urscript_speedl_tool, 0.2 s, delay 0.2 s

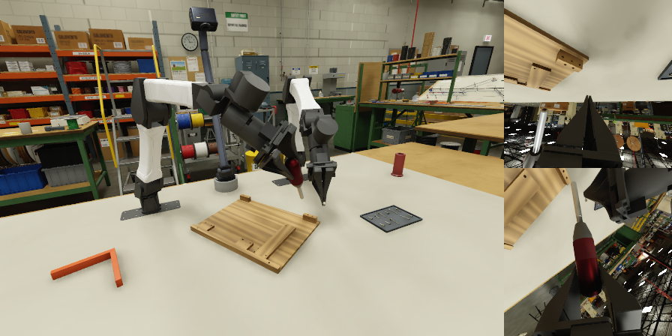R 88 186 509, 78 60 -17, 59 -62 52, 35. L 193 323 600, -4 73 -69, 99 -8 -14, 1. Camera 1161, -2 33 94, 100 5 0

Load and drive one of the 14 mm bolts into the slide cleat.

speedl(in_tool([0.000, 0.000, 0.000, 0.00, 0.00, 0.00]), a=5) # right
rq_move(170) # right
speedl(in_tool([0.006, -0.080, -0.032, 0.12, -0.31, 0.17]), a=5) # left
rq_move(255) # left
